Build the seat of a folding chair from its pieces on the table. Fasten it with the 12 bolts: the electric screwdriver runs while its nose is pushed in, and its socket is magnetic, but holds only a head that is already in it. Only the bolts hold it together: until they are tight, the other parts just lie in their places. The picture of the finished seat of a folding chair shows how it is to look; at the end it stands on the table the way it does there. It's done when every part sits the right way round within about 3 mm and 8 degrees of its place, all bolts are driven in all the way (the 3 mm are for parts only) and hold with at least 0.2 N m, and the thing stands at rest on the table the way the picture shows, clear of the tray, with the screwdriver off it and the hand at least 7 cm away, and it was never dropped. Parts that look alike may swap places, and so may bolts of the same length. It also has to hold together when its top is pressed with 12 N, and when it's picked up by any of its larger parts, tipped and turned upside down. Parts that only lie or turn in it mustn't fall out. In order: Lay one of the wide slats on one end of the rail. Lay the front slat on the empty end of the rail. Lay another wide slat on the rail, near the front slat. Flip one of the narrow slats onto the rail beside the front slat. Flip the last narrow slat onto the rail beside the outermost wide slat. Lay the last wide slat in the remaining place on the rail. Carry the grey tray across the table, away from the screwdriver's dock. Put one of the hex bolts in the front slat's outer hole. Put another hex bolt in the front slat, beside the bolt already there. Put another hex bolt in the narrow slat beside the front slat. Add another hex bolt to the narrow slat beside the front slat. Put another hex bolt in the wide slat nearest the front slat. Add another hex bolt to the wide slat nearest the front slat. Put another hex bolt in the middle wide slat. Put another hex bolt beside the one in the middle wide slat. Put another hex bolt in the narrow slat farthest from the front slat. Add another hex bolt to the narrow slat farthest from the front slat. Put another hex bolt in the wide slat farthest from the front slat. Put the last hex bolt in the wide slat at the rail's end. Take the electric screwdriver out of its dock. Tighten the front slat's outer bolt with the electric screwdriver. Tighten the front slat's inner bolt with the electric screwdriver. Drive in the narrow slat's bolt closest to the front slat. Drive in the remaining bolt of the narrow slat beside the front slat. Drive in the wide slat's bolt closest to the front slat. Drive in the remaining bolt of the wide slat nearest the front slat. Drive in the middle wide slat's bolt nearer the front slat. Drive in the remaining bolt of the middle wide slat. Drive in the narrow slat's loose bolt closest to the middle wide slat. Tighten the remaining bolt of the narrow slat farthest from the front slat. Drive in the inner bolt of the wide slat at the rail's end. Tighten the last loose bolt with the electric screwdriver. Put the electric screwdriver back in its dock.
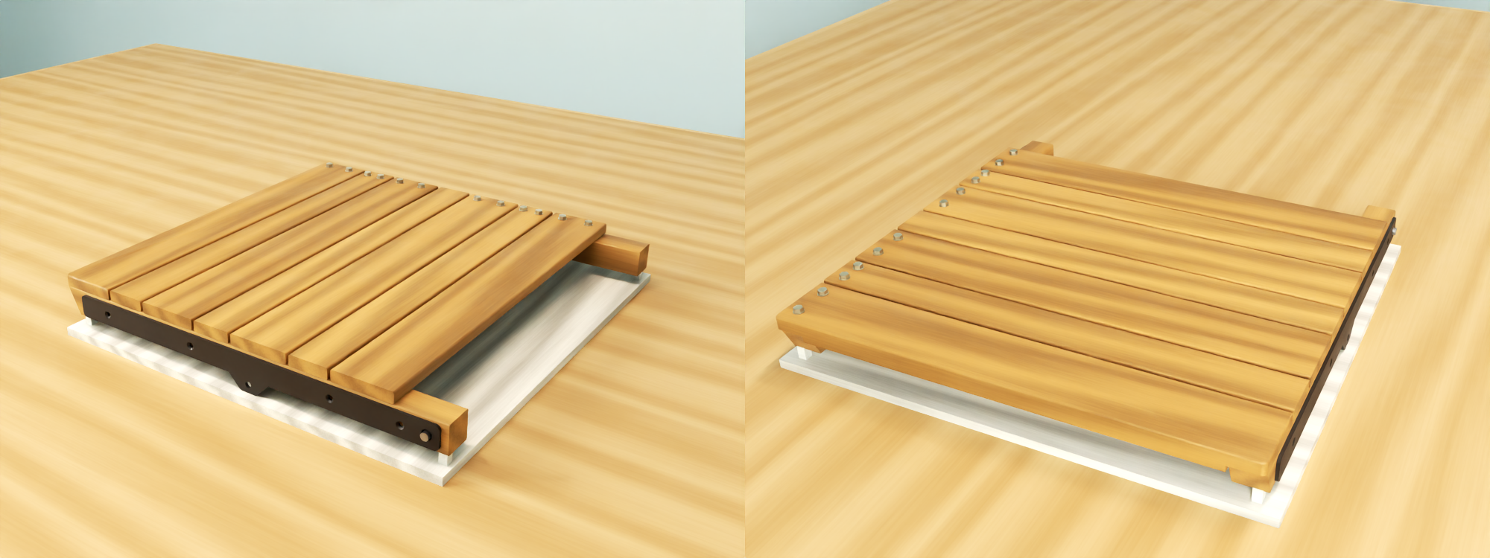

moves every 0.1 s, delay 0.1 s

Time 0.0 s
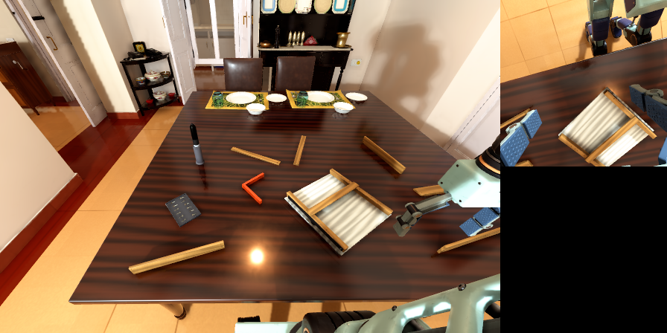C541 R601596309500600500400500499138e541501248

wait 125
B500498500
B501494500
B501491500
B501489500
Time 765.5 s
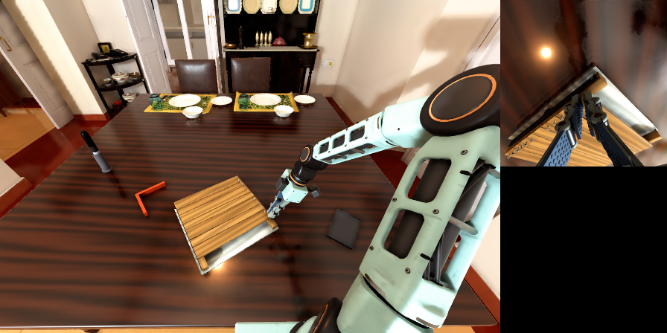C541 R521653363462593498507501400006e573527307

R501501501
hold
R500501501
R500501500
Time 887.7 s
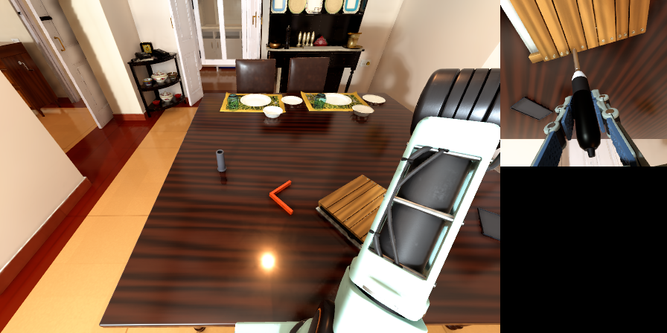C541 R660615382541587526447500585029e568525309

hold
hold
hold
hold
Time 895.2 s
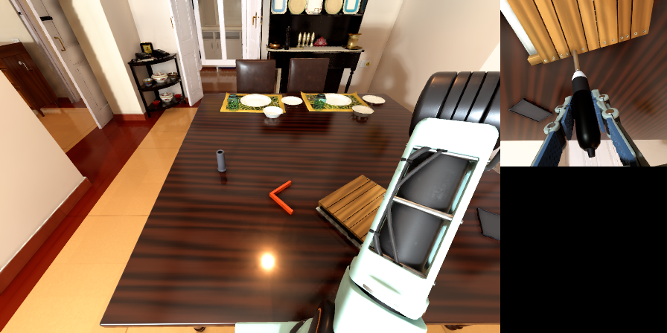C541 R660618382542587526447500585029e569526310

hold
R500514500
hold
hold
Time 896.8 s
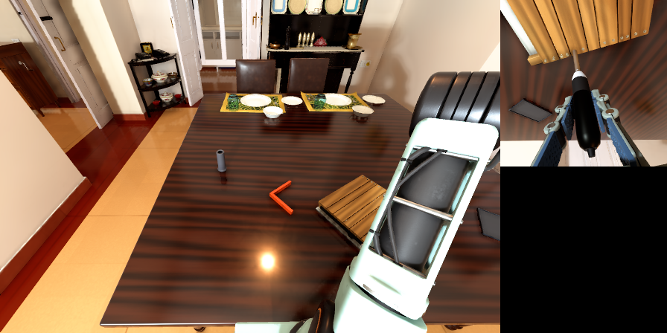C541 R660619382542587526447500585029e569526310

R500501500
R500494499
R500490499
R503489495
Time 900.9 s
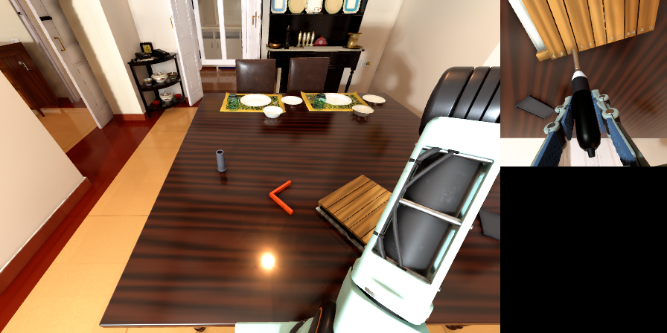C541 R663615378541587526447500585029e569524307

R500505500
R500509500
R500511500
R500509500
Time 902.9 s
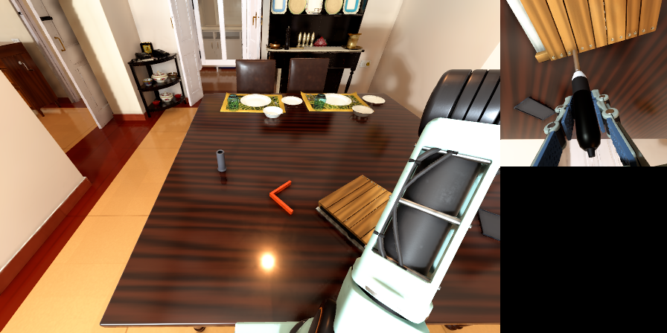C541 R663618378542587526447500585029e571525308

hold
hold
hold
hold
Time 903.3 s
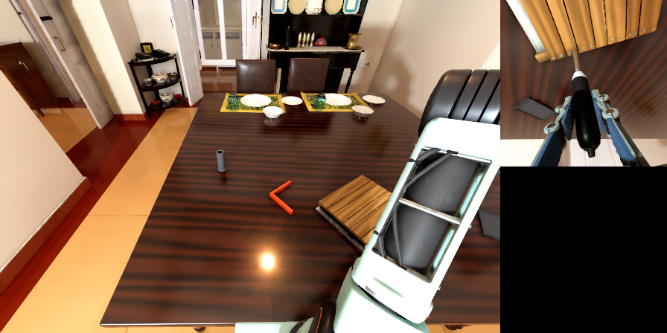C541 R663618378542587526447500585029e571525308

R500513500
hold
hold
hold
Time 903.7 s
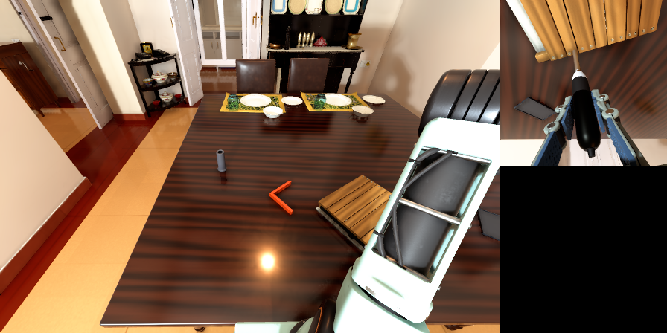C541 R663618378542587526447500585029e571525308

hold
hold
hold
hold
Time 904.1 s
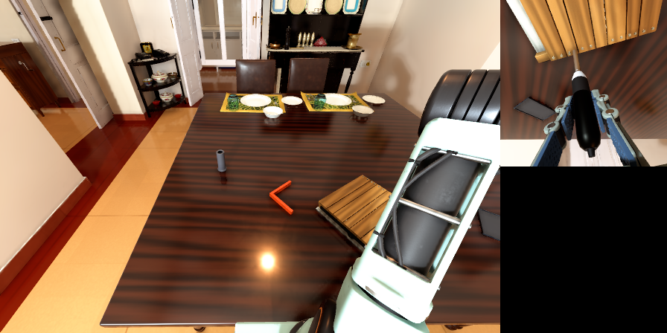C541 R663618378542587526447500585029e571525308

hold
R500513500
hold
hold
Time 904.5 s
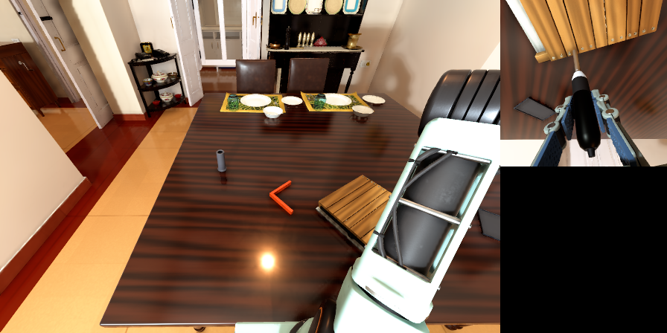C541 R663618378542587526447500585029e571525308

hold
hold
hold
hold
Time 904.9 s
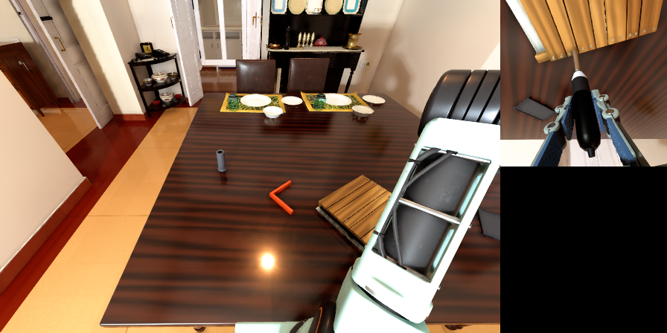C541 R663618378542587526447500585029e571525308

hold
R500513500
hold
hold
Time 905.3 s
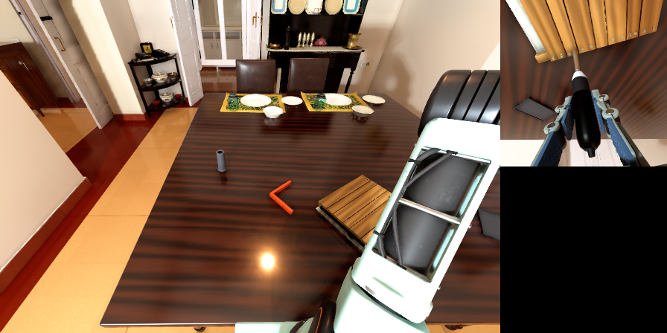C541 R663618378542587526447500585029e571525308

hold
hold
hold
hold
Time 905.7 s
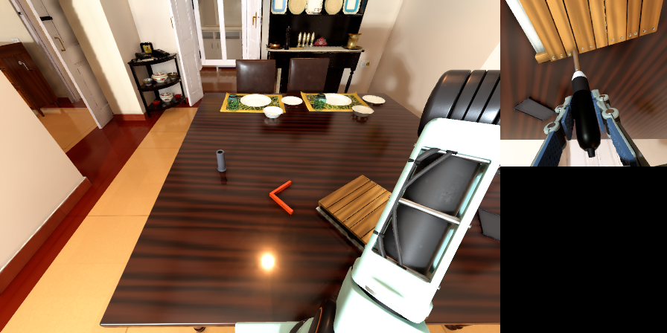C541 R663618378542587526447500585029e571525308

R500513500
hold
hold
hold
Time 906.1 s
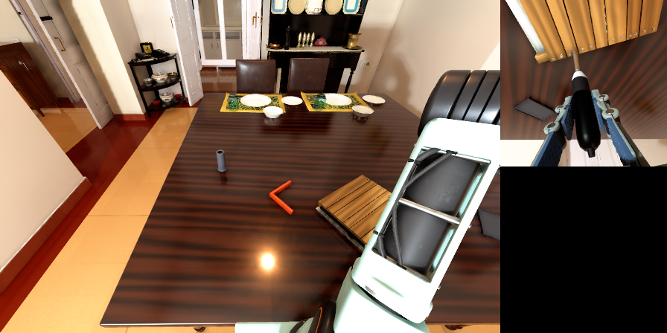C541 R663619378542587526447500585029e571525308

hold
hold
hold
hold
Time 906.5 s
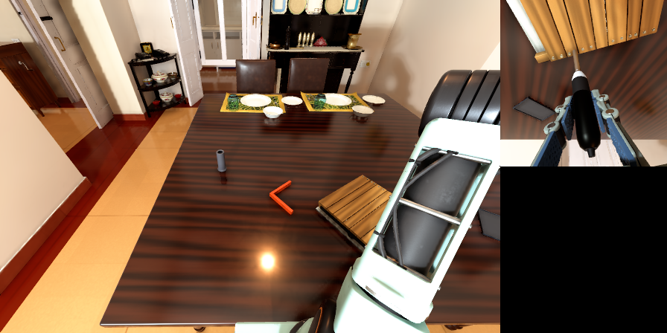C541 R663619378542587526446500584029e571525308

hold
hold
hold
hold
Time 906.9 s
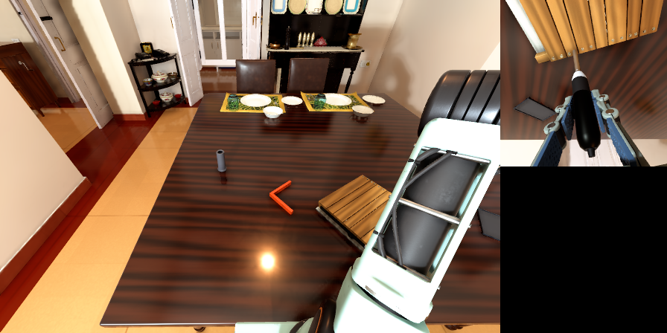C541 R663619378542587526447500585029e571525308

hold
hold
R500510500
R500501500
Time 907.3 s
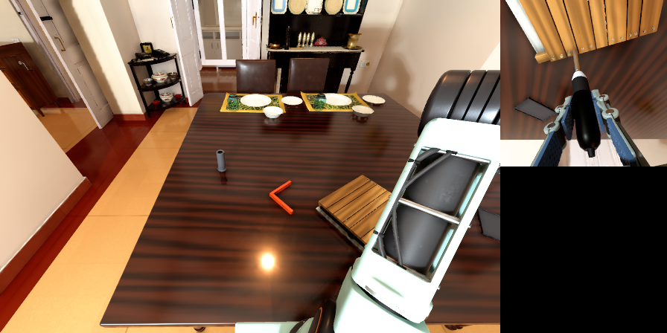C541 R663619378542587526447500585029e571525308

R501493499
R502489498
R503489496
R504492493
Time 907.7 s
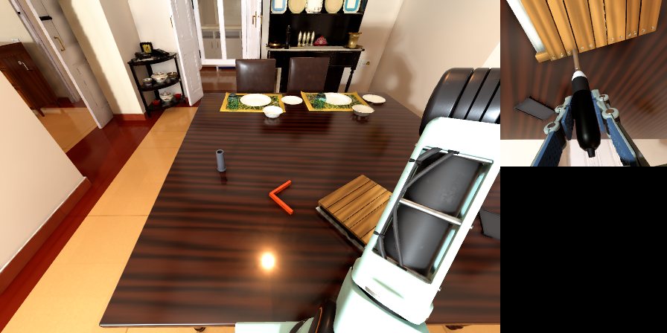C541 R663616377541587526447500585029e570524306

R504500493
R503502495
hold
R500499499
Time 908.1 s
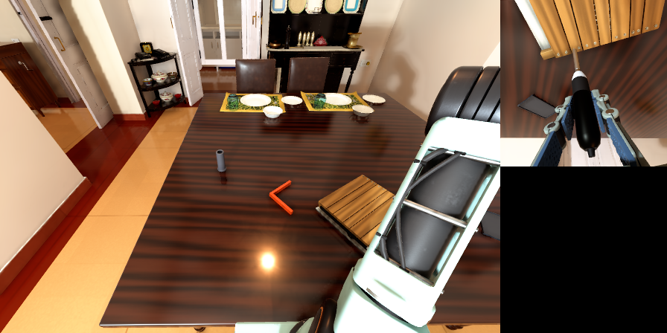C541 R664616375541587526447500585029e571524305

hold
hold
hold
hold
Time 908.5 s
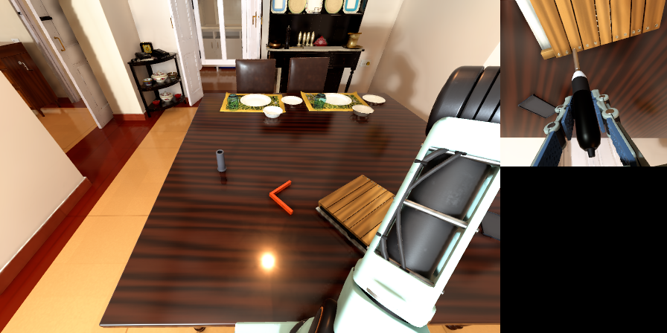C541 R665615375541587526447500585029e571524305

hold
hold
hold
hold
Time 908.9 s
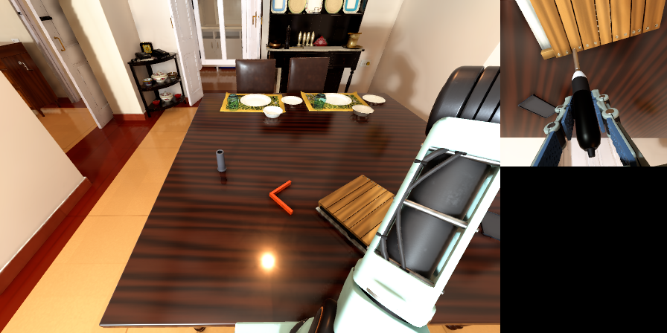C541 R665615375541587526447500585029e571524305

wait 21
R500500500
R500501500
R500504500
R499508499
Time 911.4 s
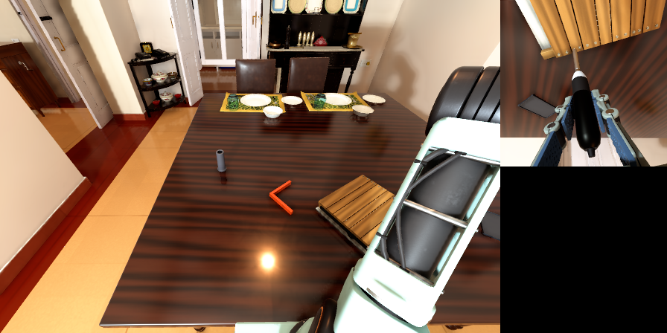C541 R665616375541587526447500585029e571524305

R499511499
R499512500
R500511500
R500510500
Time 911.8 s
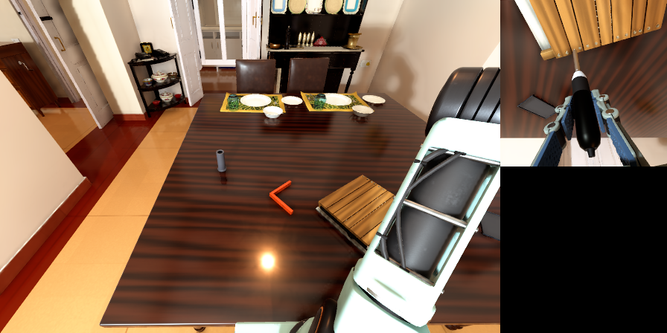C541 R665617375542587526447500585029e571524306

R500511499
hold
R500512500
hold
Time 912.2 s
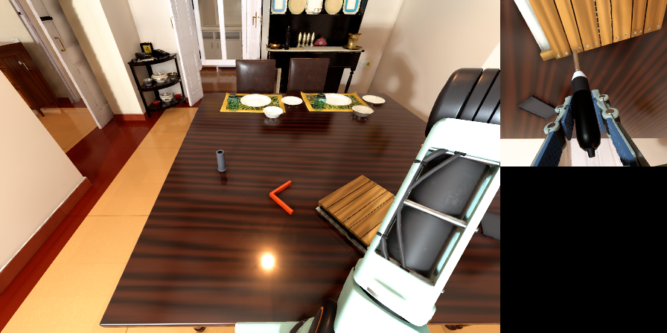C541 R665617375541587526447500585029e572524306

R500513500
hold
hold
hold
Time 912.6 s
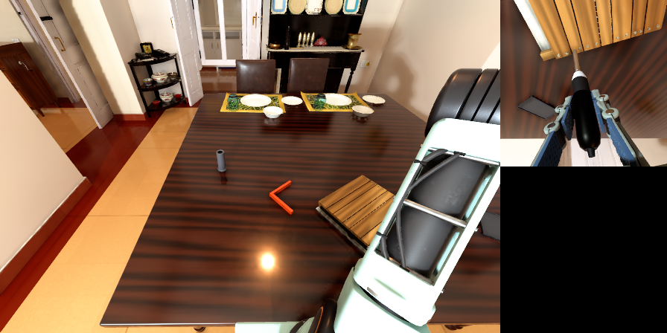C541 R665617375541587526447500585029e572524306

hold
hold
R500513500
hold
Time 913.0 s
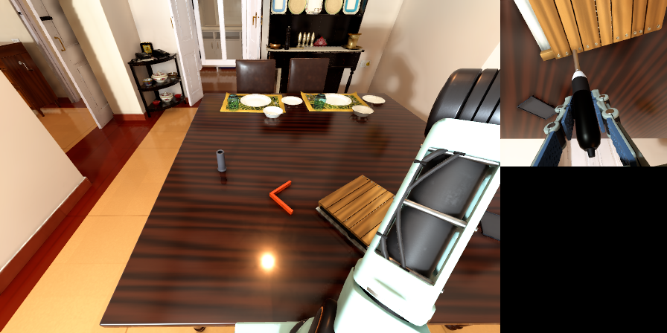C541 R665617375541587526447500585029e572525306

hold
hold
R500513500
hold
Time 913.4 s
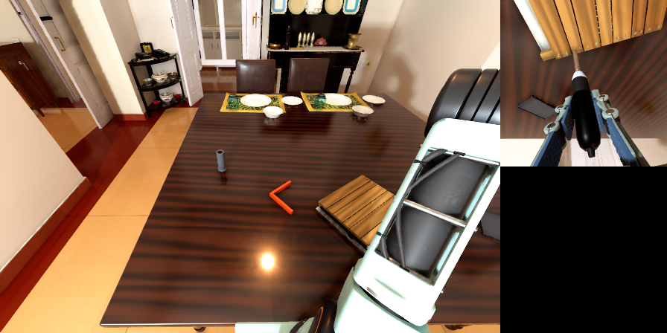C541 R665618375541587526447500585029e572525306

hold
R500513500
hold
hold
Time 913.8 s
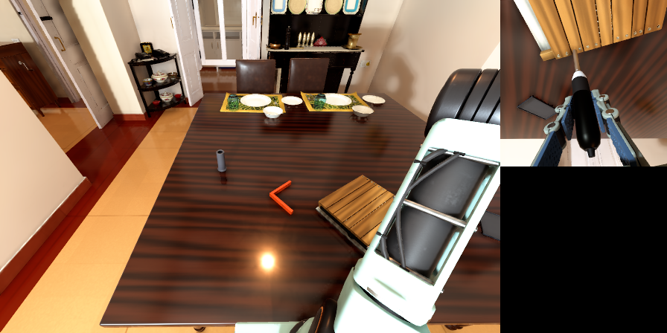C541 R665618375542587526447500585029e572525306

R500513500
hold
hold
R500513500
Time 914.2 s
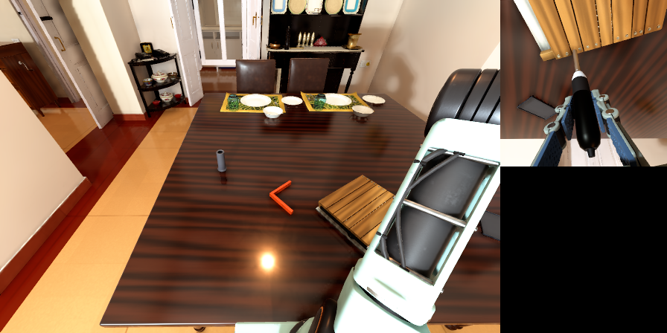C541 R665618375542587526447500585029e572525307

hold
hold
hold
R500513500
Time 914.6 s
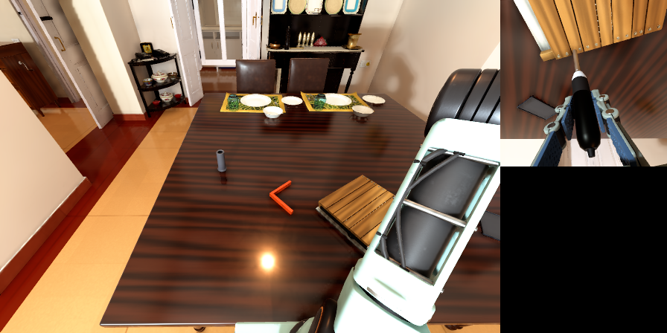C541 R665618375542587526447500585029e572525307

hold
hold
R500513500
hold
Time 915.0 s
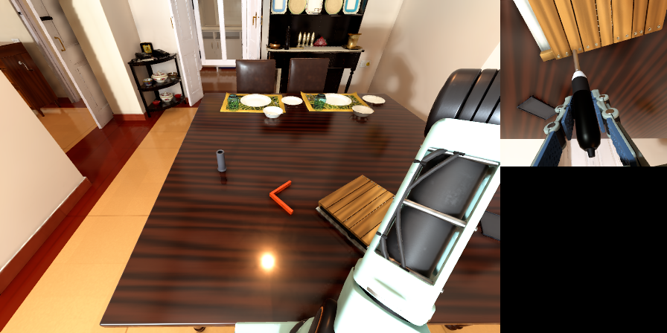C541 R665618375542587526447500585029e572525307

hold
hold
hold
R500513500
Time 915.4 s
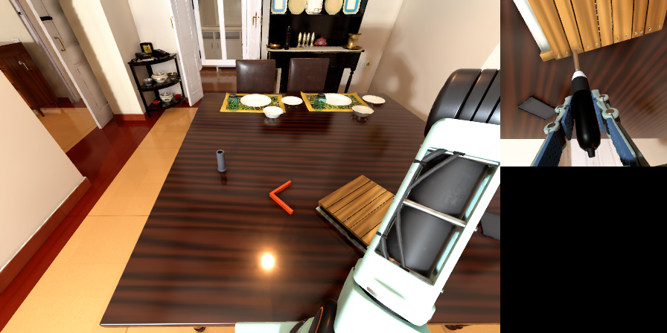C541 R665618375542587526447500585029e572525307

hold
hold
hold
hold
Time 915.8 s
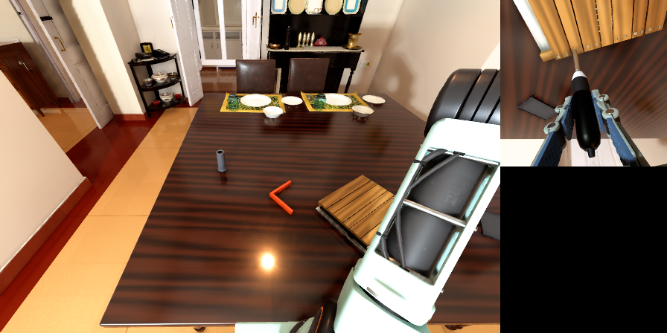C541 R665618375542587526447500585029e572525307

R500513500
hold
hold
hold
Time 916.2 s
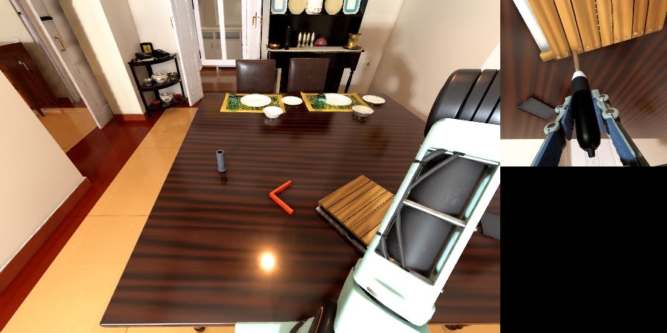C541 R665618375542587526447500585029e572525307

hold
R500513500
hold
hold
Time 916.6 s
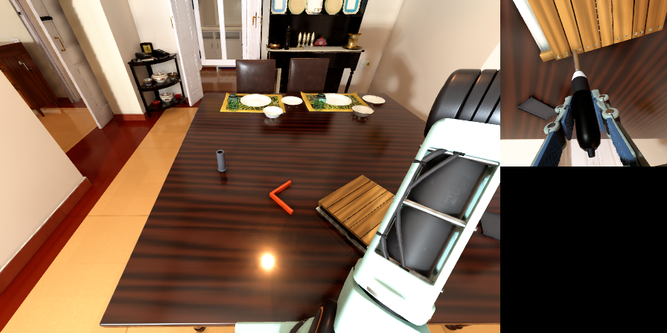C541 R665619375542587526447500585029e572525307

hold
hold
hold
hold
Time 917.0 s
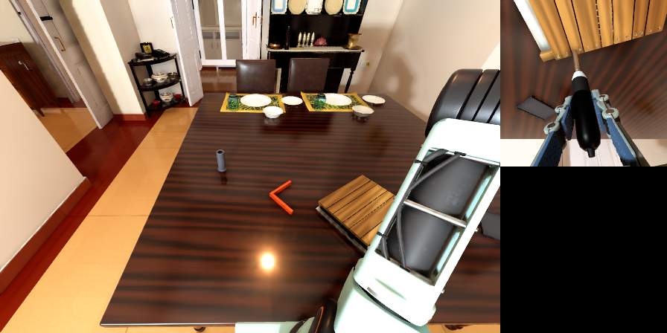C541 R665619375541587526446500584029e572525307

hold
hold
hold
hold
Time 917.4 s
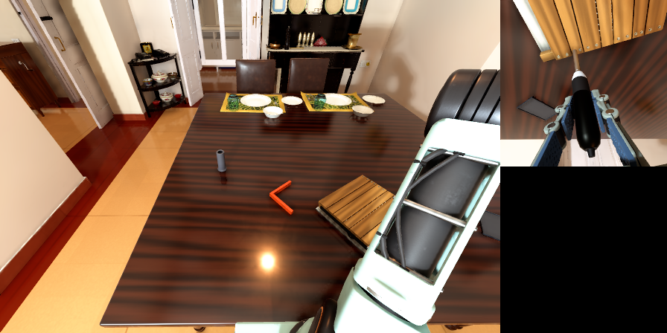C541 R665619375542587526447500585029e572525307

R500509500
R500502500
R500495500
R500489499
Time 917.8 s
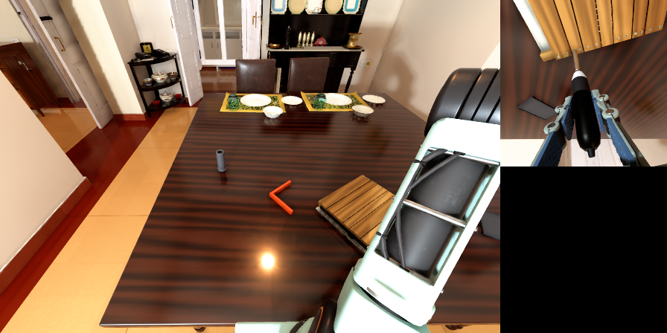C541 R664618375541587526447500585029e571524306

R502488497
R505490492
R507498490
R506501491
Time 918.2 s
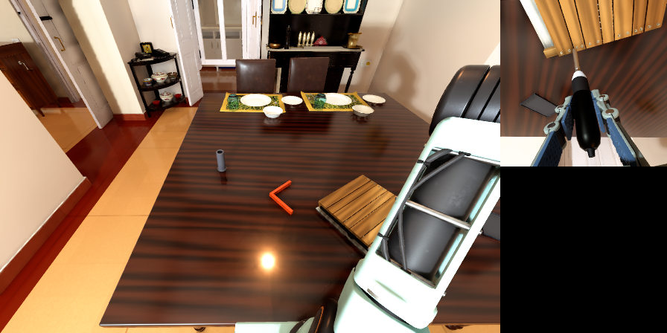C541 R666615372541587526447500585029e571523304

R503501495
R501500497
R500500499
hold
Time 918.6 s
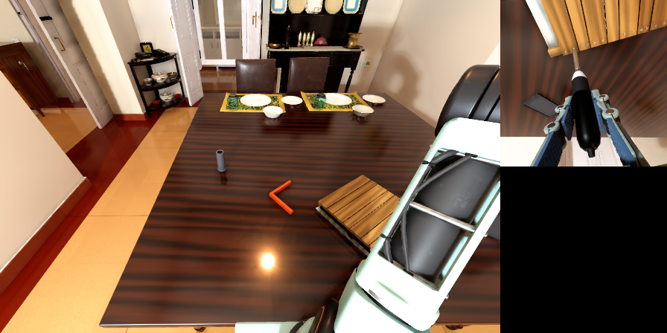C541 R667615370541587526447500585029e572523303

hold
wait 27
R500501499
R500503499
R500506500
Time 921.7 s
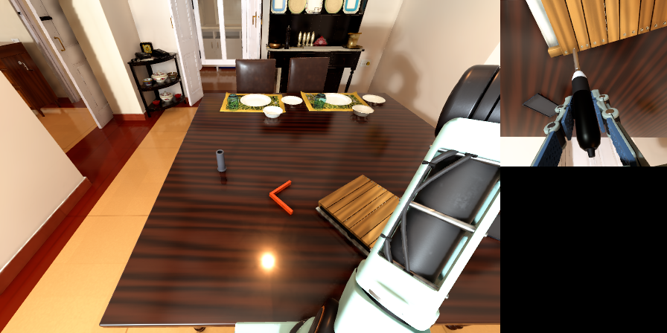C541 R667616370541587526447500585029e572523303

R499510500500500500500
R499512500
R500510500
R500510500
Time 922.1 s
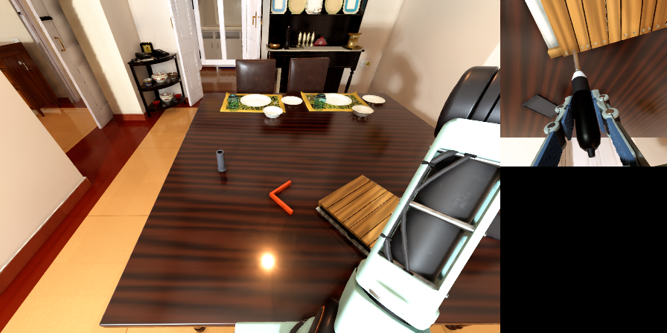C541 R668617371542587526447500585029e573524304

R500511500
hold
R500512501
hold
